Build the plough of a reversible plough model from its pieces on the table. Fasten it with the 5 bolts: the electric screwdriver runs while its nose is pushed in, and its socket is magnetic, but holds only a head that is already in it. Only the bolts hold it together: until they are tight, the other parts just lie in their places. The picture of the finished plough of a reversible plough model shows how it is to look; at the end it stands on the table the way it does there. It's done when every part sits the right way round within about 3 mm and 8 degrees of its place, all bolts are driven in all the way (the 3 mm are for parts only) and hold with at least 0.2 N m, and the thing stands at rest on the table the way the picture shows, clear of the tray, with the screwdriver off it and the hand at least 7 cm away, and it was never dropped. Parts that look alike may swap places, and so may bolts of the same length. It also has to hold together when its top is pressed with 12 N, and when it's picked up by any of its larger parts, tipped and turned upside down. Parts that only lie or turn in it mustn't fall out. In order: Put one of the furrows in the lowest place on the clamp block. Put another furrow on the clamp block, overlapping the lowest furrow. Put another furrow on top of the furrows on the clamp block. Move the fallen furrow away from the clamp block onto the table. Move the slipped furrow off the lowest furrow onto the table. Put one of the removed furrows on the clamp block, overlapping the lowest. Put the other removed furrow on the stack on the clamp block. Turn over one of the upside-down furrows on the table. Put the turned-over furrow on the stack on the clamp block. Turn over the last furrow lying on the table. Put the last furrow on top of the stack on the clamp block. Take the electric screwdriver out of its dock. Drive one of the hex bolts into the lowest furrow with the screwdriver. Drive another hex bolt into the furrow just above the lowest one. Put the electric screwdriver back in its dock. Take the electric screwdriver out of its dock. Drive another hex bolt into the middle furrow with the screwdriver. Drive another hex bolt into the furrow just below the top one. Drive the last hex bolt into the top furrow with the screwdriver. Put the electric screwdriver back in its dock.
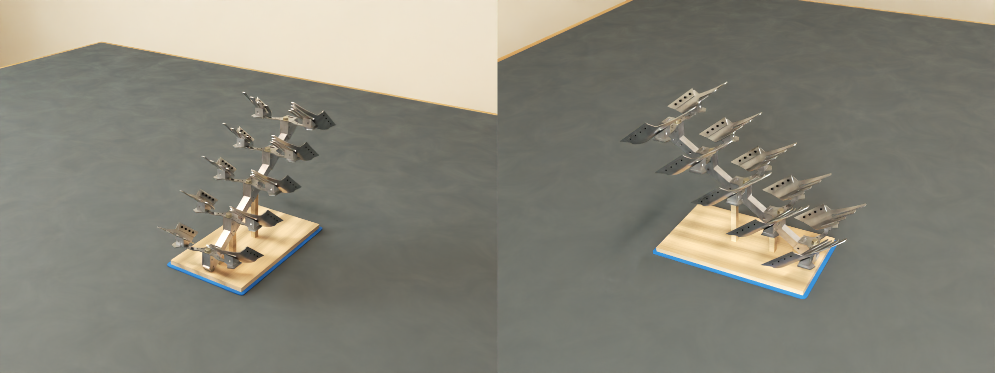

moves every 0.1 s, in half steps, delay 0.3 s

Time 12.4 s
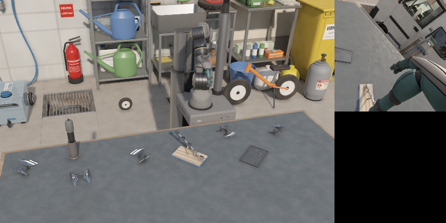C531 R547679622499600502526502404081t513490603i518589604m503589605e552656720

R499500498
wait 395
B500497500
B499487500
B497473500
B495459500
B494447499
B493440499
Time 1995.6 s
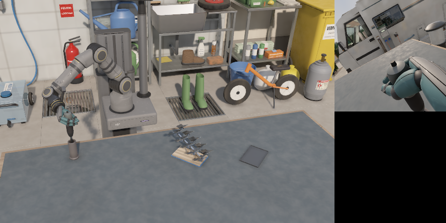C531 R399717587592532479475508403000t513532603i518545604m504541604e412666671

hold
hold
R500500500
hold
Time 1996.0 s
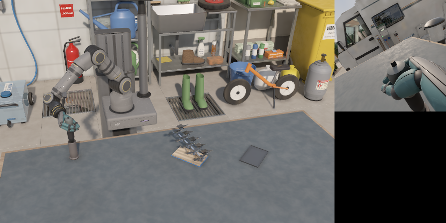C531 R399724587592532479475508403000t513532603i518545604m504541604e410668669

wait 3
R500502500
R500506500i499496498
R500510500
R499510498
R499512498i500497499
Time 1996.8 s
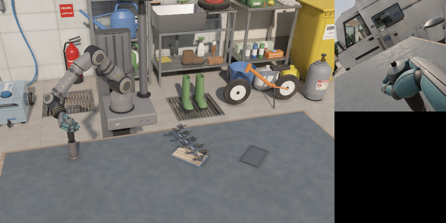C531 R399724587592532479475508403000t513532603i518545604m504541604e410668669

R500510500
R500508500
hold
R500498500
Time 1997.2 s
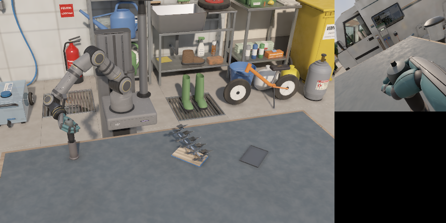C531 R399726587592532479475508403000t513532603i517544603m504541604e409669668

hold
hold
hold
hold
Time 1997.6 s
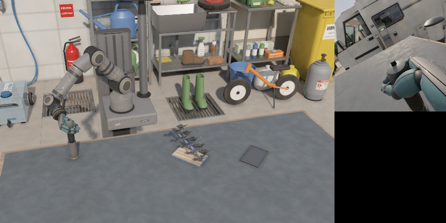C531 R399727587592532479475508403000t513532603i517544603m504541604e409669668

Rt500503499
hold
R501500498499500498500t500502500i500498500
Rt500501500i500499500
Rt500499500i500500499
R500500500t500499500i500501499m500502500
Rt500498500i500502500m500503500
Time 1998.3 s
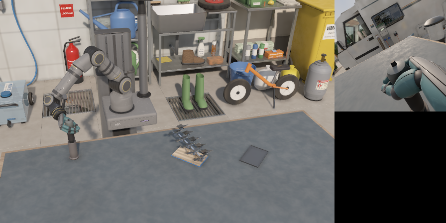C531 R399727587593532479475508403000t513531603i517545604m504541604e409669668

Rt500498500i500503500m500504500
Rt500494500i500506501m500508501
Rt500486500i500515501m500515501
Rt500480500i500521501m500520501
Rt500480501i500520501m500521501
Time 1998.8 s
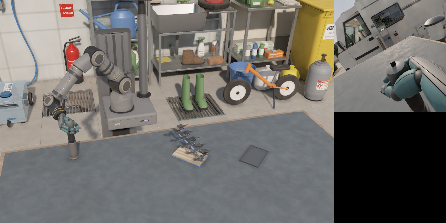C531 R399727587593531479475508403004t513529603i517547604m504543604e409669668

Rt500481501i500518501m500520501
Rt500485500i500514500m500518500
Rt500492500
hold
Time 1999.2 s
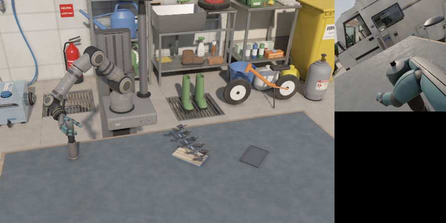C531 R399727587593531479475508403043t512510604i517567605m504564605e409669668

hold
hold
hold
hold
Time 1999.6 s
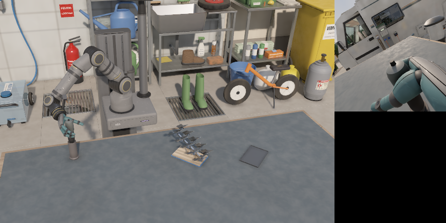C531 R399727587593531479475508403072t512497605i517581605m504581605e409669668

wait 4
R502496499
R501488498
R501472498
R502450499
R502430499
R500416500
R498416501
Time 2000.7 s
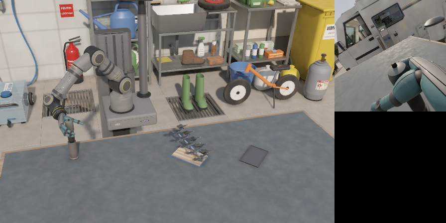C531 R399725586593531479475508403072t512497605i517581605m504582605e409668668

R498432501
R500450500
R502472499
hold
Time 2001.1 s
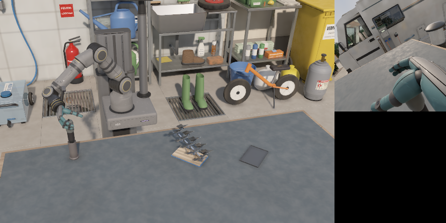C531 R399714587593531479475508403072t512497605i517581605m504582605e413665672

hold
hold
hold
hold
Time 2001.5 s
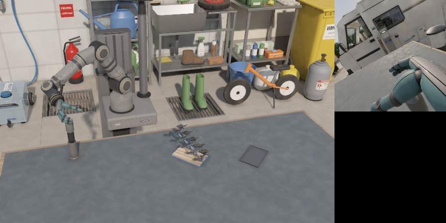C531 R399707587593531479475508403072t512497605i517581605m504582605e414664673

hold
hold
hold
hold
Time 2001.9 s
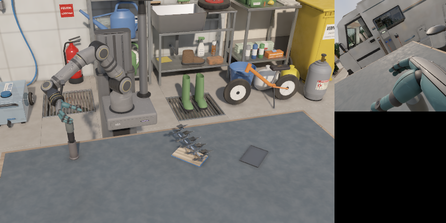C531 R399707587593531479475508403072t512497605i517581605m504582605e414664673

hold
hold
hold
hold
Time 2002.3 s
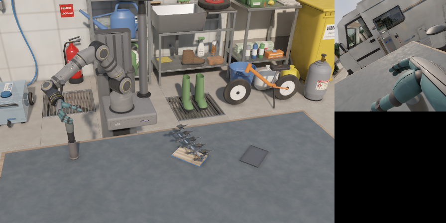C531 R399707587593531479475508403072t512497605i517581605m504582605e414664673

done
